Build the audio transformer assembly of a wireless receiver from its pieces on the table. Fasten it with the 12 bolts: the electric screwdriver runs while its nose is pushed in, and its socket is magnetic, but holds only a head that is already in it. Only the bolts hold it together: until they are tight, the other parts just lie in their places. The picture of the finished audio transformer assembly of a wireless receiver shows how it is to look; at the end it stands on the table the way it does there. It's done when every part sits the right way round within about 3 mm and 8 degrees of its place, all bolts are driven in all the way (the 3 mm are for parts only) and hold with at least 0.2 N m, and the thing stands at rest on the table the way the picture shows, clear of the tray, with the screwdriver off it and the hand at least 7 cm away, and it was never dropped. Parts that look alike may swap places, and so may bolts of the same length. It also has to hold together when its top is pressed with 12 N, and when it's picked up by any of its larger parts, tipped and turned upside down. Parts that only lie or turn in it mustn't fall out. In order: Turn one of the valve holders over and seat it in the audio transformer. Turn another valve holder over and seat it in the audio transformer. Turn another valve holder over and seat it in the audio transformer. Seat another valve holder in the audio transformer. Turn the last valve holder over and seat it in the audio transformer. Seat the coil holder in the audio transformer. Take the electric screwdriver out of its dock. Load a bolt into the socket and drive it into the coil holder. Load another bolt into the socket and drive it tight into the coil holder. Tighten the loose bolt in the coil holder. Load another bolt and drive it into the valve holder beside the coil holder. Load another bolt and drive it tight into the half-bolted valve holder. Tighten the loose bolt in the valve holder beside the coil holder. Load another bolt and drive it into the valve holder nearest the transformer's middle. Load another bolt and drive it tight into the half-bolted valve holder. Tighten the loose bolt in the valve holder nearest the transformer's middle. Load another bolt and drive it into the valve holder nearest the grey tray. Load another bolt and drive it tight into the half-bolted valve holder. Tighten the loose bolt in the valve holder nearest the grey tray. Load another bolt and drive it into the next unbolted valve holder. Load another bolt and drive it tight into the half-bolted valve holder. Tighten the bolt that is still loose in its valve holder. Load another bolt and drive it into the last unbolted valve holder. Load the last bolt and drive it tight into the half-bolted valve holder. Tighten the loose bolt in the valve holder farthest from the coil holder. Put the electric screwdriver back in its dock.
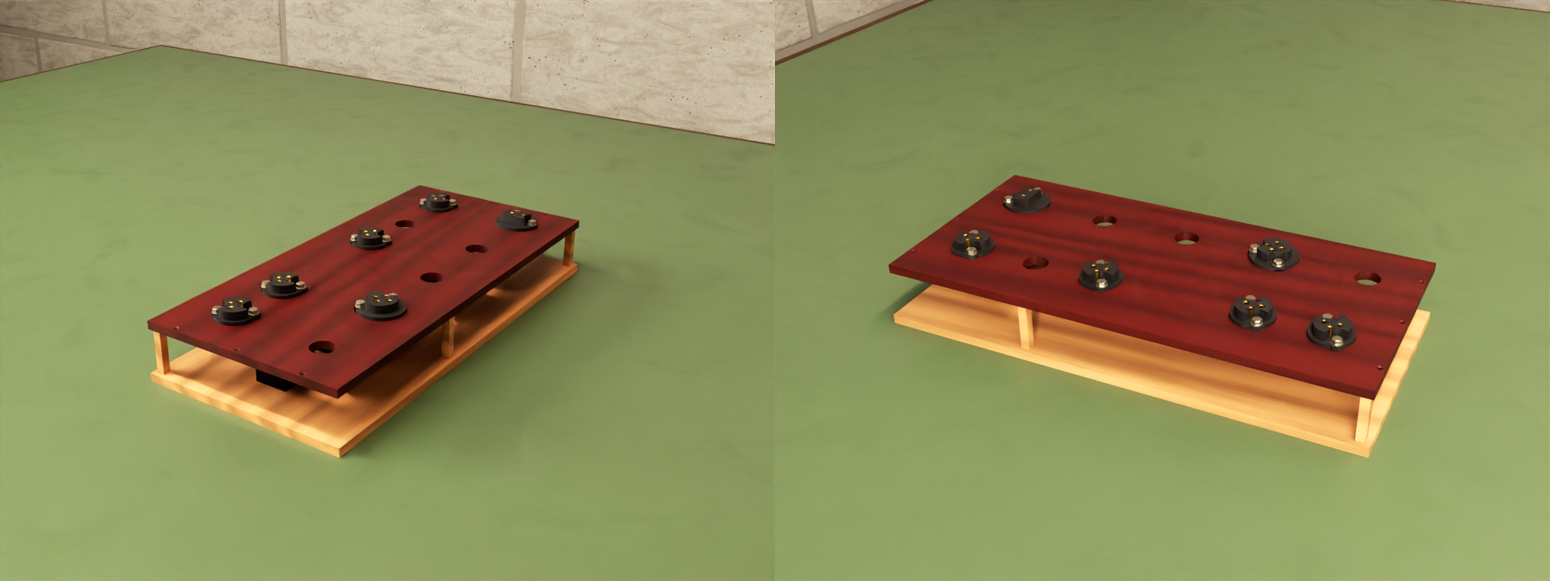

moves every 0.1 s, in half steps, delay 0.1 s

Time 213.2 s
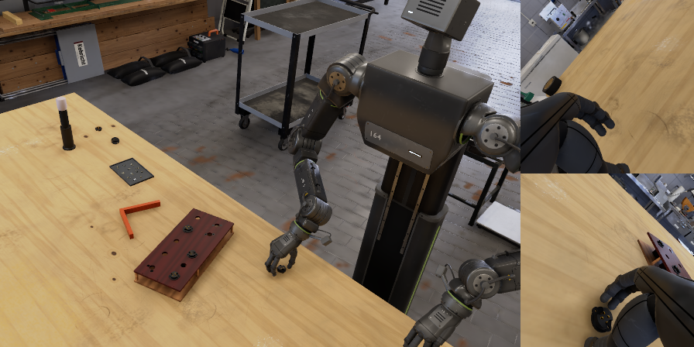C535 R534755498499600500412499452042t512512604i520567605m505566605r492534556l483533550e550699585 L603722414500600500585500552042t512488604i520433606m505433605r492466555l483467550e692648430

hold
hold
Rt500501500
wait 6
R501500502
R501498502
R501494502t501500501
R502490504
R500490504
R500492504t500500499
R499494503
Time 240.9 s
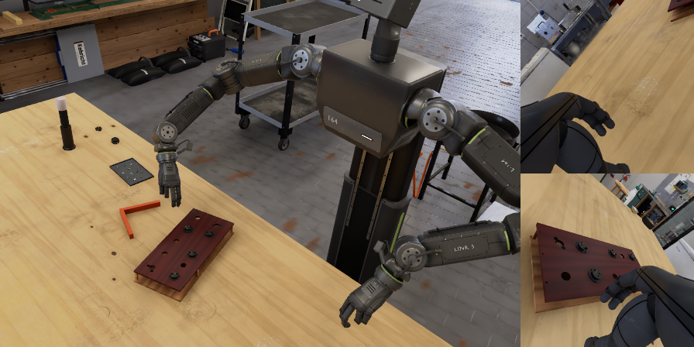C535 R450735547500600496528496404042t512512605i520567606m505567605r492534555l483533550e485661621 L571722431500600500588500547042t512488604i520433606m505433605r492466555l483467550e656648443

B513436482
B514434482
B514432482
R500500500 B514431481
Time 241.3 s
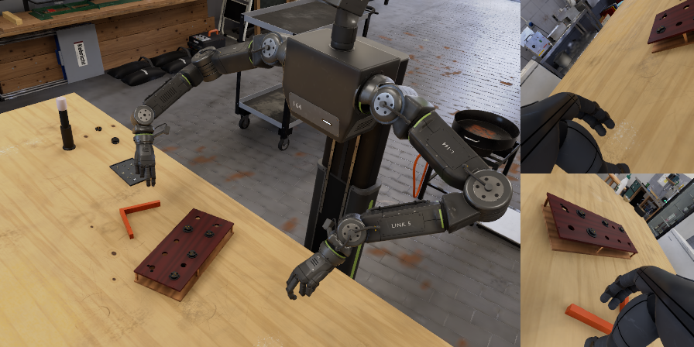C535 R424735574500600495522496403042t512512605i520567606m505567605r492534555l483533550e466661643 L538722451500600500591500542042t512488604i520433606m505433605r492466555l483467550e628648457

Re495494498 B514431481
B514432481
B514434481
B514436482
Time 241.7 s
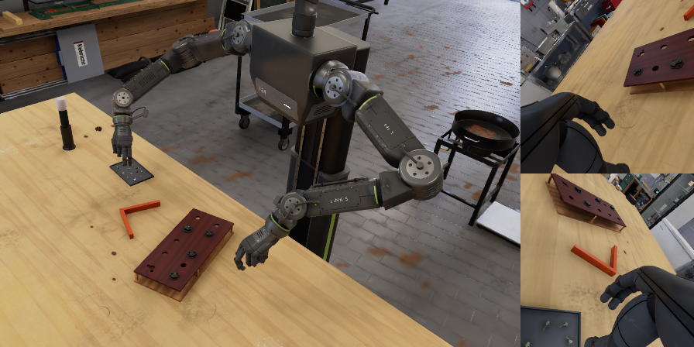C535 R400735602500600495517496402042t512512605i520567606m505567605r492534555l483533550e446661669 L507722473500600500593500537042t512488604i520433606m505433605r492466555l483467550e597648473

B513438483
B512441484
B511446485
B510450486
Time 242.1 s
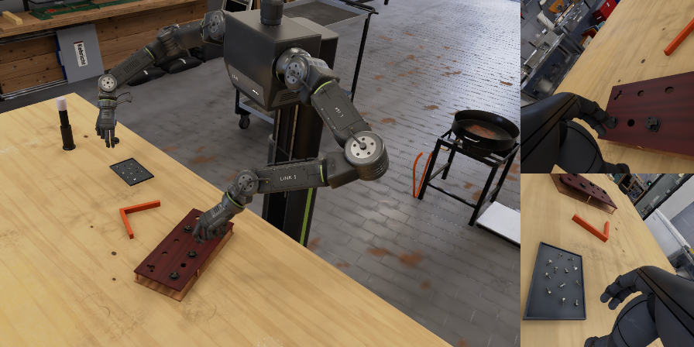C535 R383735625499600495512496401042t512512605i520567606m505567605r492534555l483533550e429660693 L483722491501600500595499532042t512488604i520433606m505433605r492466555l483467550e570648489

B510455487
B509461489
B507467491
B506473493
